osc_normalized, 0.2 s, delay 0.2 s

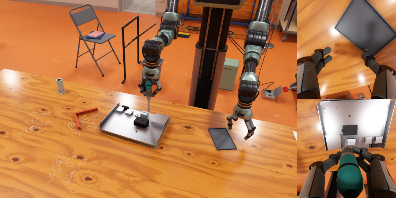R 561 -221 179, 4 -2 -100, -4 -100 2, 18, tips 0 -18 145, 12 21 146, -12 14 146. L 542 229 49, 4 6 -100, -51 -86 -7, 75, tips 0 47 146, 12 -46 147, -12 -45 146. Base. Camera 1500 81 827, -78 -26 -57, -32 95 2

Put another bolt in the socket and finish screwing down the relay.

[0.000, 0.000, 0.000, 0.000, 0.000, 0.000, 0.95, 0.000, 0.000, 0.000, 0.000, 0.000, 0.000, 0.000, 0.000, 0.000, 0.000, 0.000, 0.000, 0.000, 0.000, 0.000, -0.20, 0.000, 0.000, 0.000, 0.000, 0.000, 0.000, 0.000, 0.000, 0.000, 0.000, 0.000, 0.000]
